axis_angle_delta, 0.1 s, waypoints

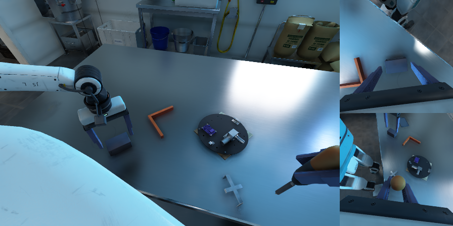R 399 -116 1010, 0 50 -86, 100 0 0, 34. L 305 390 827, 1 -1 -100, -89 45 -1, 104. Base. Head 33 48. Camera 137 43 1324, 57 37 -74, 54 -84 0

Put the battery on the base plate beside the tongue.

right position: 0.0 0.0 0.1; rotation: 0.98 0.18 0.13 0.7; gripper: 0.0
left position: 0.0 0.1 -0.2; rotation: 0.60 0.58 0.55 0.2
base: 0.0 0.0 0.0
head: -0.1 0.0
